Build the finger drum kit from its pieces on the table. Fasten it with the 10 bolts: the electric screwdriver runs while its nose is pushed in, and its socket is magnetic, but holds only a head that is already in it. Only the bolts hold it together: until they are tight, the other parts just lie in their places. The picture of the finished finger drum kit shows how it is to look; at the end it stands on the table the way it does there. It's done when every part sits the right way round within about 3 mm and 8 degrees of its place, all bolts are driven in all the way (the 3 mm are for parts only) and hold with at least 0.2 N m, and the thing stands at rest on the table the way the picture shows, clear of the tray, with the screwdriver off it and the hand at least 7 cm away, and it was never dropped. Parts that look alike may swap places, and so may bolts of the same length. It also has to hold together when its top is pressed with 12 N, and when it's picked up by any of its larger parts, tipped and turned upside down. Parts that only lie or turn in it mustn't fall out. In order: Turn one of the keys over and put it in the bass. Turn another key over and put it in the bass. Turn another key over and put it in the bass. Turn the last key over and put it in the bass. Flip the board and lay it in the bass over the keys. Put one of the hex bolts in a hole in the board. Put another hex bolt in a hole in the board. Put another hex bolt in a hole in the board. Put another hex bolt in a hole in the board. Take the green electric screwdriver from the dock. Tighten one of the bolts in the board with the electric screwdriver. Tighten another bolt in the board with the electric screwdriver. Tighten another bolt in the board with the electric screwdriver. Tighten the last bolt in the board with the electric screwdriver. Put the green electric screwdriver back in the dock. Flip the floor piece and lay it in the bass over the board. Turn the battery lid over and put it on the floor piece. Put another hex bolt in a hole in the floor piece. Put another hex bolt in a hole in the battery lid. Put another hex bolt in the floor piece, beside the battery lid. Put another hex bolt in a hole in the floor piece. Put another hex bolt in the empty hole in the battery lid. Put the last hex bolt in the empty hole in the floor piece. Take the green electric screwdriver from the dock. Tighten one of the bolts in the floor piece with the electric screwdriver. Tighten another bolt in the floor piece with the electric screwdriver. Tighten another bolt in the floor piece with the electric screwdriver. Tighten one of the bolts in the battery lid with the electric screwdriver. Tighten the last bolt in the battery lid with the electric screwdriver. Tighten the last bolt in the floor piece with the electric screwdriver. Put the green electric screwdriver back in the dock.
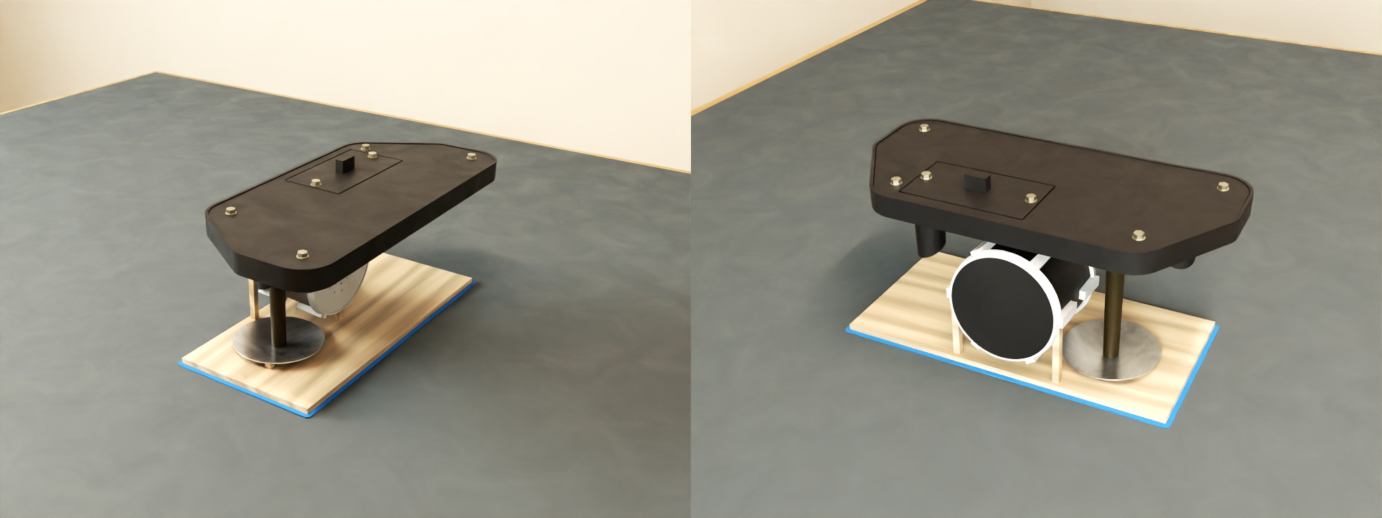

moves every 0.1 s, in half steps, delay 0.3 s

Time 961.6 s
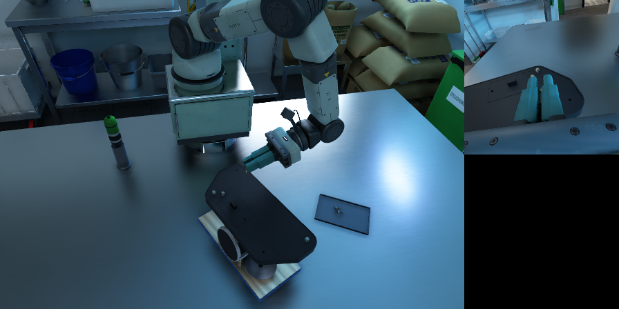C544 R511646387411525462461499592008e533556407

R500500500
hold
hold
hold
hold
hold
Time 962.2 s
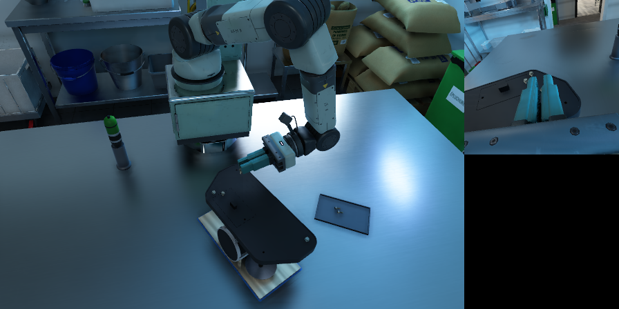C544 R509648387409521465464500593008e534560406

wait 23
R500502506
R496504514
R493508522e500504497
R491510529502502499500
R491510529
R496512520
R496512511
hold
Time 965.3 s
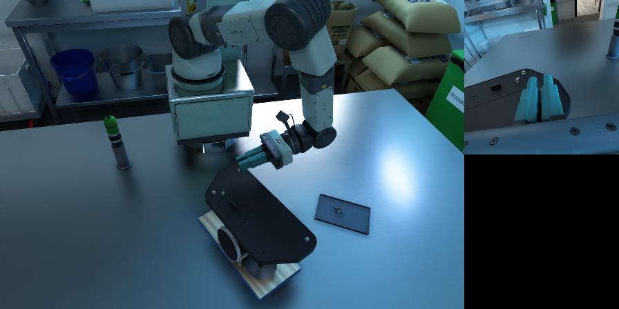C544 R508650392409521465464500593008e535561406

hold
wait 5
R500502500
hold
R500502500
R500504500
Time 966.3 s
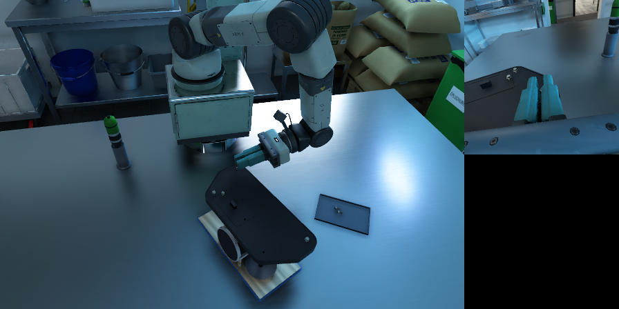C544 R507652395409521466465500594008e536562406

R500504500
R500504500
R502504499
hold
R500500500
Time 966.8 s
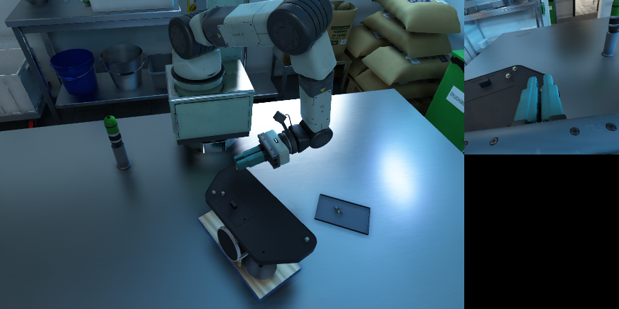C544 R507653395409521466465500594008e536563406

hold
hold
hold
hold
hold
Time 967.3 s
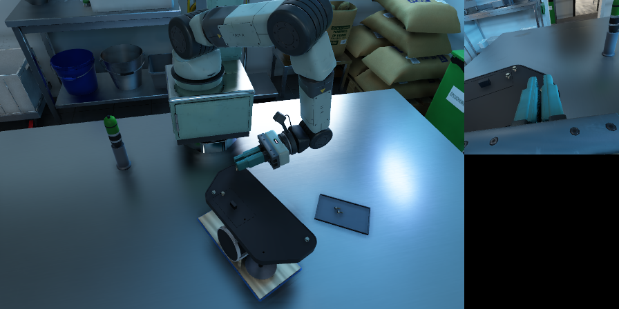C544 R507653395409521466465499594008e536563406

hold
hold
R502500499
hold
R503500500
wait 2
R500502500
R498504501
R500500500
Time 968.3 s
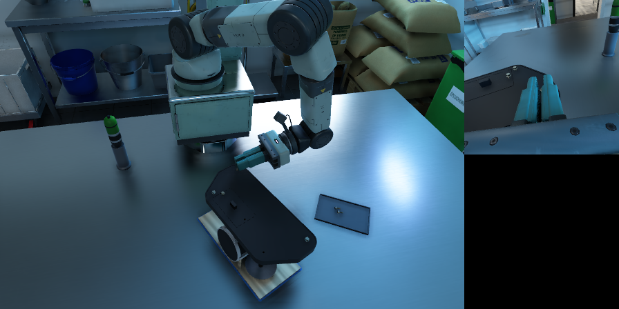C544 R507653395409521466465499594008e536563406

hold
hold
hold
hold
hold
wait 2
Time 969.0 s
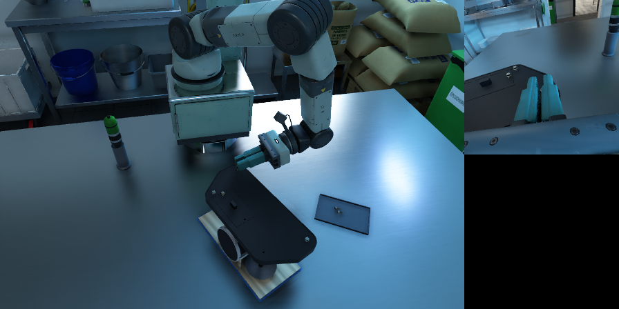C544 R507653395409521465465500594008e536563406

R498500501
hold
R498500501
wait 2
R500502500
R500504500
R500506500
R500500500
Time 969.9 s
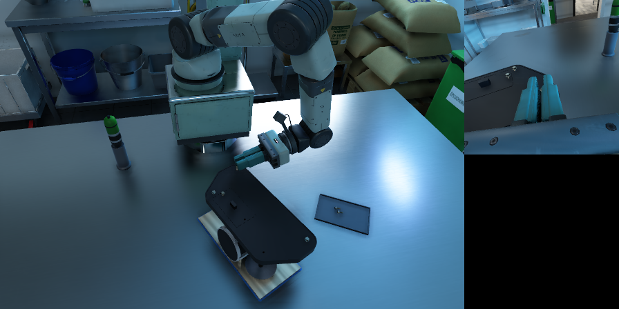C544 R507653395409521465465500594008e536563406

hold
hold
hold
hold
hold
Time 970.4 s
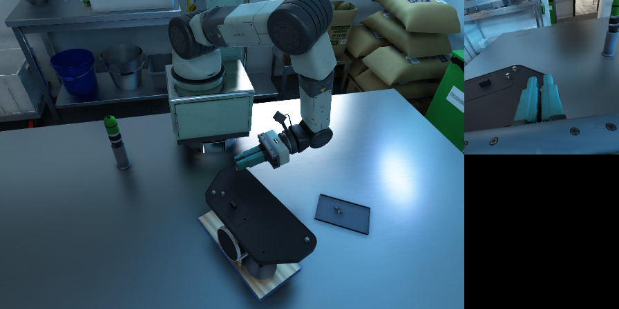C544 R507653395409521465465500594008e536563406

hold
hold
R499498498
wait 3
R501502502
R501504502
R502506499
R502506499
R502504499
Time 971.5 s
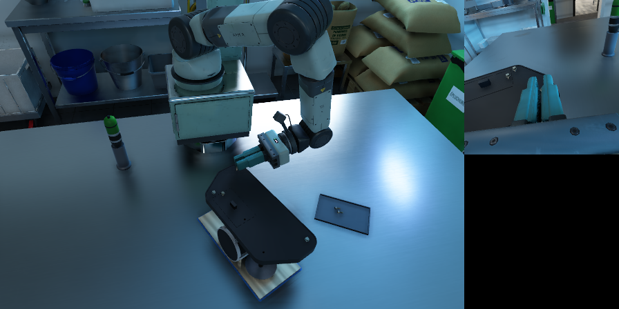C544 R507653395409521466465500594008e536563406

R502504499
R502506499
hold
R502504499
hold
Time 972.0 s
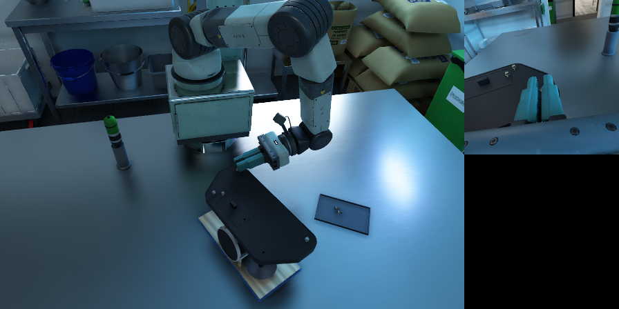C544 R507654395408521466465499594008e536564405

R502502499
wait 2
R500500500
hold
R500500500500500500500
hold
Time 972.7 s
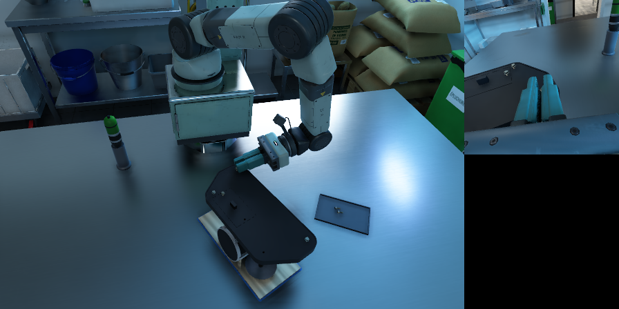C544 R507655395408521466465499594008e537565405

hold
hold
hold
hold
hold
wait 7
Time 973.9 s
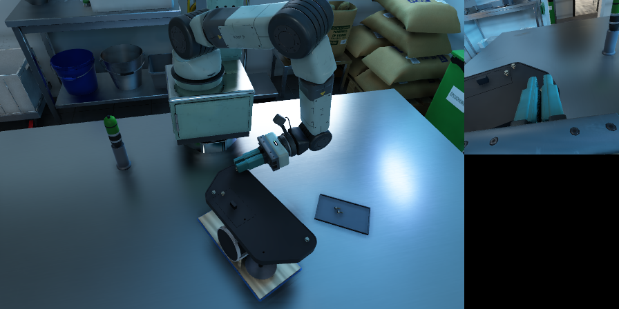C544 R507655395408521466465499594008e537565405

hold
hold
hold
hold
hold
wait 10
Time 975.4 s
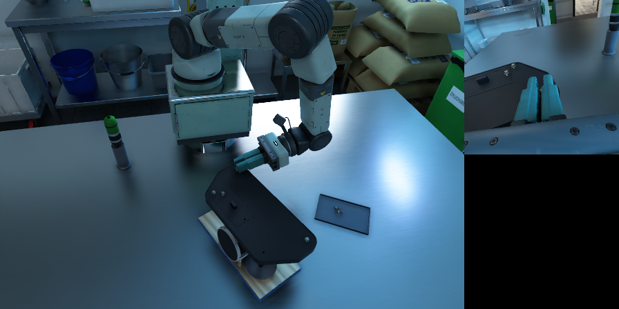C544 R507655395408521466465499594008e537565405

hold
hold
hold
hold
hold
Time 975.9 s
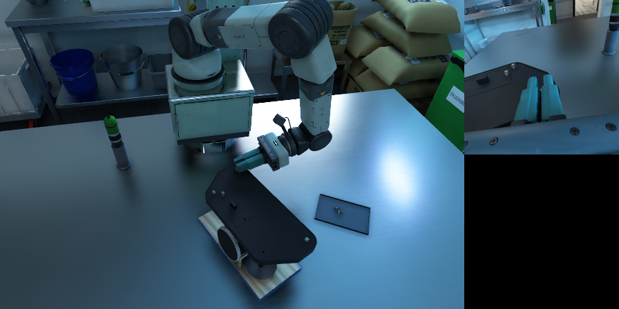C544 R507655395408521466465499594008e537565405

hold
hold
hold
hold
hold
hold
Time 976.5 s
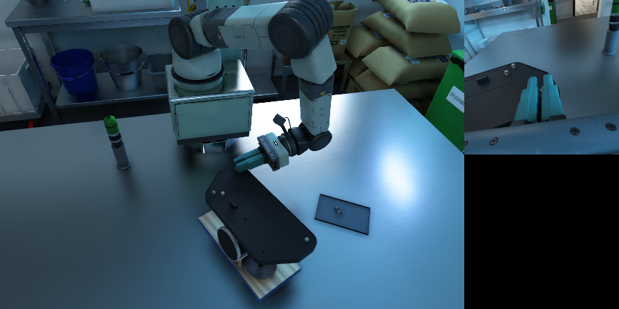C544 R507655395408521466465499594008e537565405

hold
hold
hold
hold
hold
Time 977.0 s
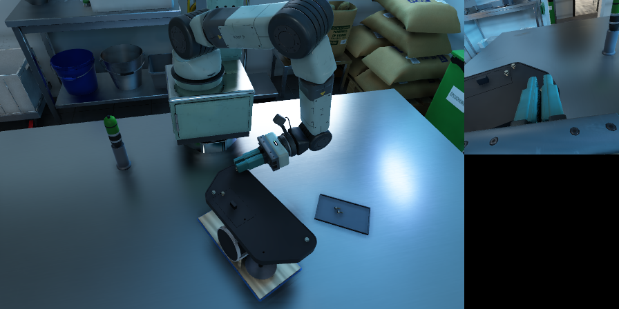C544 R507655395408521466465499594008e537565405

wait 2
R500500500500500500514
R503500500500500500505
hold
R500500500
hold
R500490500
R500478500
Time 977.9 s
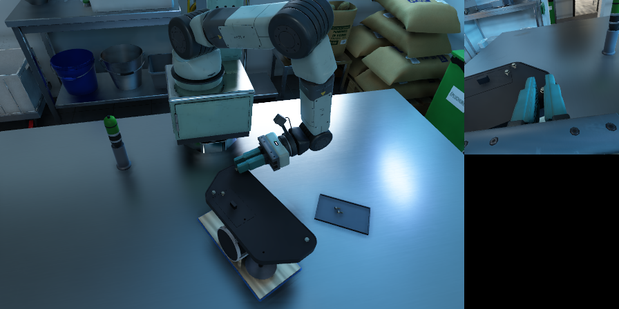C544 R507655395408521466465499594013e537565405

R516478500499512490500
R540486500499530477505
R555494500501544467500
R561498498503548466507
R566502497500550463500
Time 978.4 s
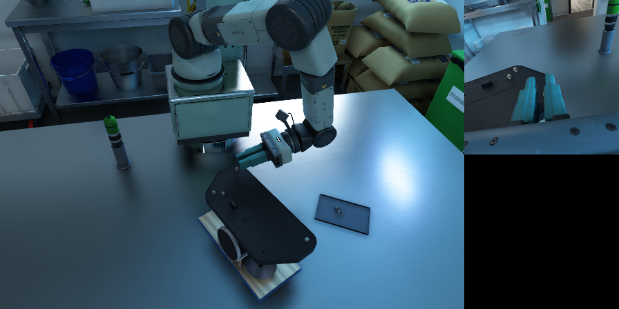C544 R509651395408526472471501596013e535561406

R566504497499548464500
R567504496494548465500
R573504493491550465500
R574504492489550465500e472498482
R573508490486550468505
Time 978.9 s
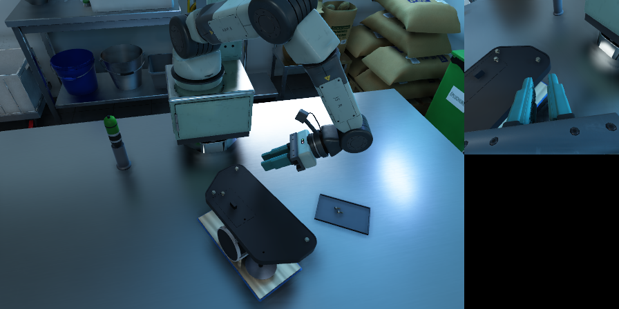C544 R525651394415552508511504599020e526555402

R575510489481550469500
R576512488478550468500
R575520486475550471497
R574534485474550475500
R574550482471550478500
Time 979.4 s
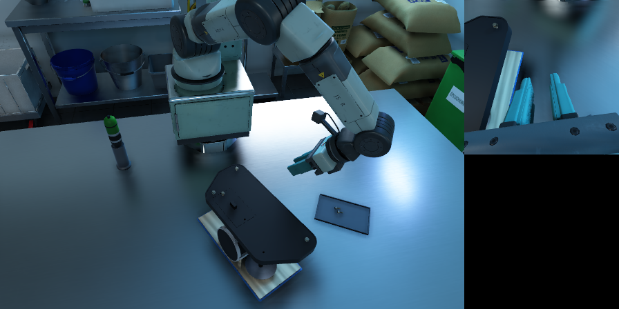C544 R547653392449579534560504580025e520554398

R573558480469550479500
R568568481469548482500
R567576483467548486500
R565580481466548487500
R560576478468544487500
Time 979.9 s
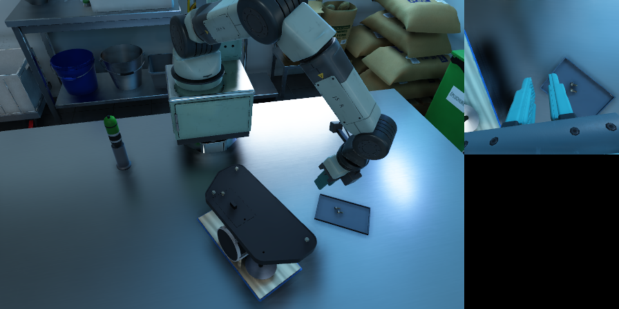C544 R567664387483595526590504543022e521554399

R546562480474534491500
R531544490482524494500
R517524496489514496500
hold
hold
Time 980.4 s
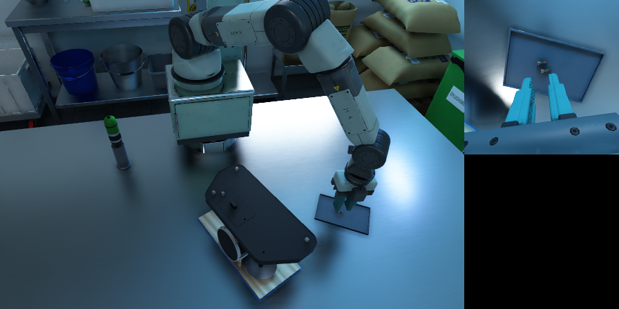C544 R582682382499600503600501505022e534562405

hold
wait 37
R500506500
R498516501500502500500
R496524501
R497524500
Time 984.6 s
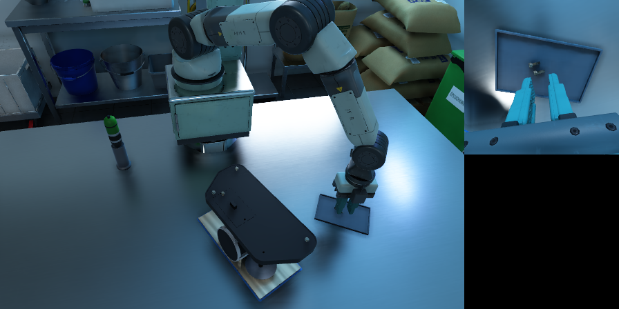C544 R583684381500600500600500501022e537563407

R500520500
R501514502
R500510500
hold
hold
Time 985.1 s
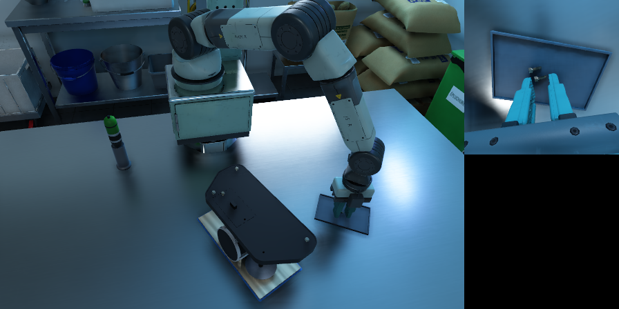C544 R583690381500600500600500500022e539567406

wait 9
R500500500500500500478
hold
hold
hold
hold
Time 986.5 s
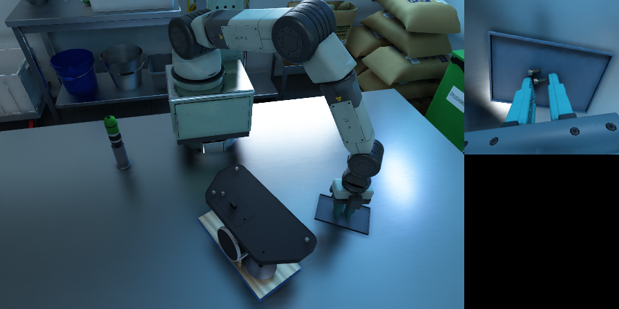C544 R583691381500600500600500500020e539568406

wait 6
R498498501
R498486501
R499478498500504500500
R503482497500522500500e497488503
R505492496500542500500
R506496498500554500500
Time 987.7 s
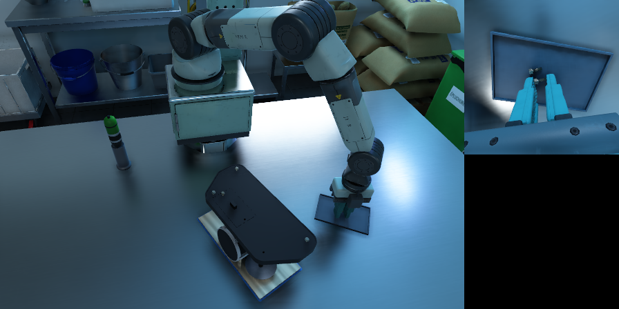C544 R583690382500600500600500500016e539567406

R507496496500558500500
R506498495500560500500
R506500495500562500500
R507502496500560500500
R507500496500558500500
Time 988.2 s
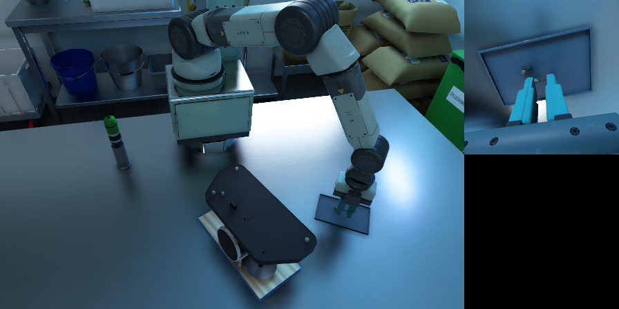C544 R584687380500600500591500458016e540565409

R505500496500556500500
R506502498500550500500
R503514497500532500500
R502524499500514500500
R500518500
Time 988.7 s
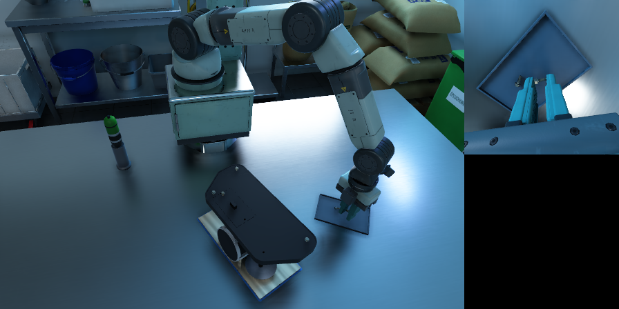C544 R586687380500600500558500419016e544566413

R500506500
hold
hold
hold
hold
hold
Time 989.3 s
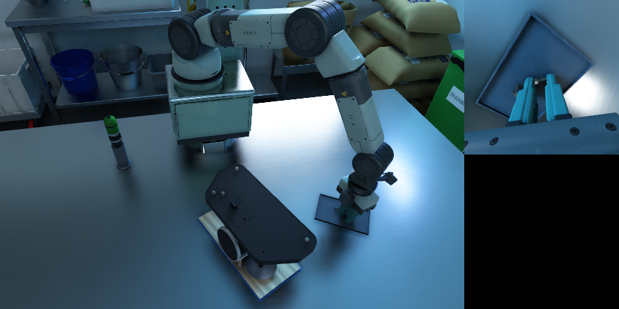C544 R586690379500600500545500411016e546569414

R500500500500500500515
R500500500500500500505
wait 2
R500496500
R500484500
R500476503500494500500
R501480504500474500500
R501488504500456500503
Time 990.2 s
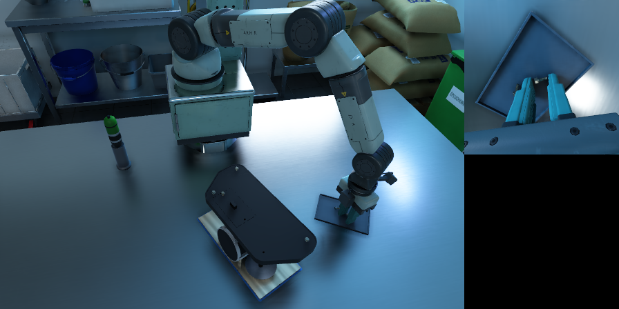C544 R586690379500600500545500411021e546569414

R501494504500444500500e484494485
R502496506500442500495
R501498504500442500500
R502498506500442500494
R501498507500442500500
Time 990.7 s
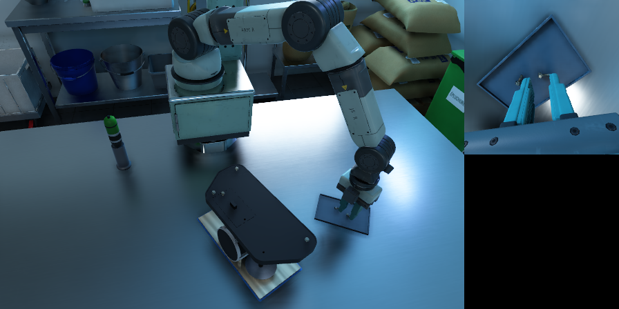C544 R586686380500600500565500424024e544565413

R501498507500444500500
R502498506500440500500
R501498504500442500500
R500498506500442500500
R500498506500444500500
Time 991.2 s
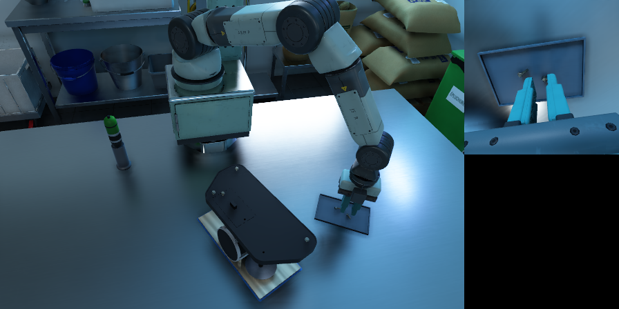C544 R587685382500600500597500475018e541565409

R501498507500448500500
R501500507500452500500e488504486
R500500503500464500500
R501500502500478500500
hold
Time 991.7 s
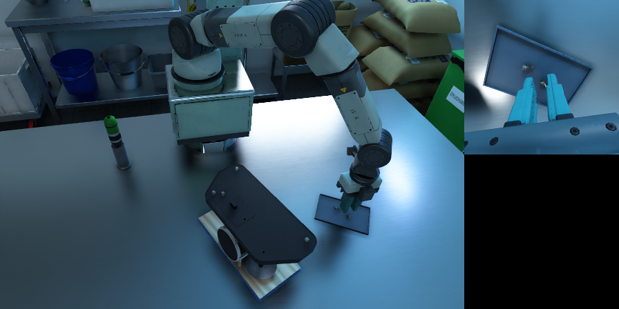C544 R587685384500600500596500528018e538565407

hold
hold
hold
hold
hold
hold
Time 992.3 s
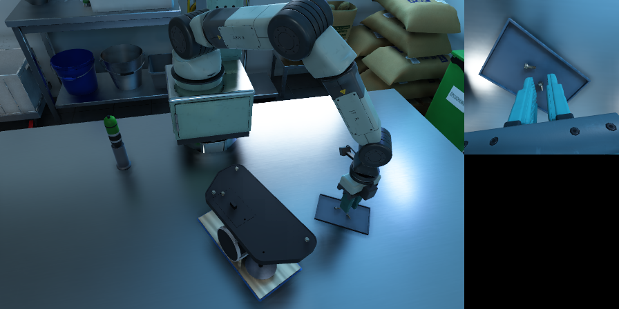C544 R587685384500600500589500545018e536565405

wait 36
R497508500
R496518498
R496524498
R497520497
R497516500
R500514500
hold
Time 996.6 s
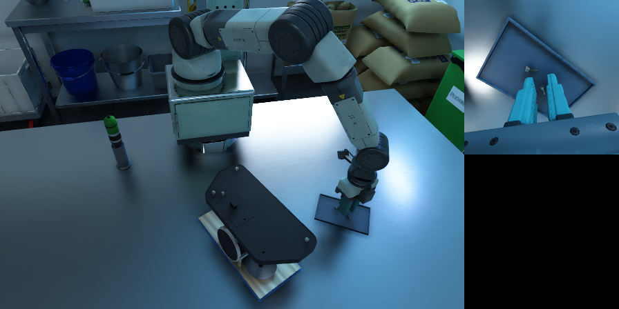C544 R587688384500600500589500545018e537567404

hold
R500500500
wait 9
R500500500500500500481
hold
hold
hold
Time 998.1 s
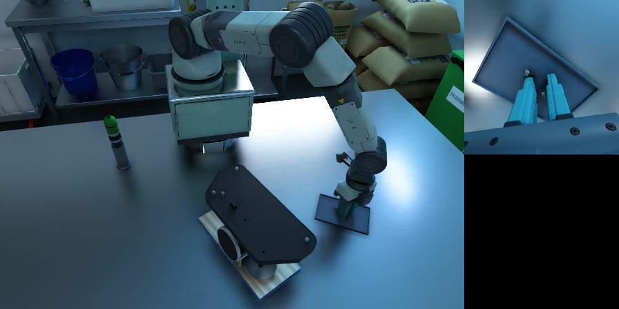C544 R586691384500600500589500545018e538570404

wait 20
R500492500
R500478500
R489456499504506502500
R471434496514514504500
R457418492521520506500
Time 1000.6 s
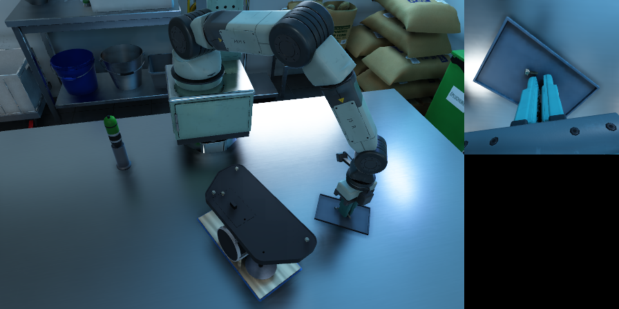C544 R586690384500600500589500545008e537569404

R448410492524524506500
R447408490526526506500
R446408488526526506500
R447412490528526505500e432466482
R441412487529528504500
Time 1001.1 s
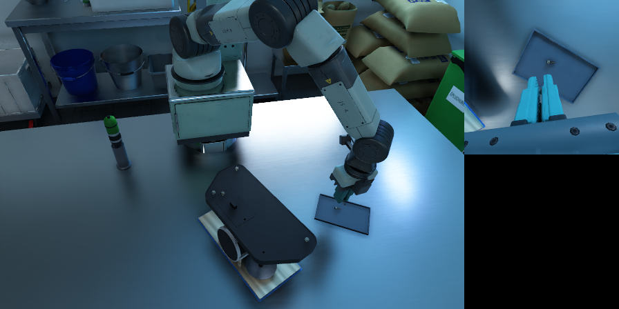C544 R577669382497599515595498530008e526557401

R433414486532532504500
R427422486535536501500
R420436484538538499500
R412450480544542497500
R411470479546544492500
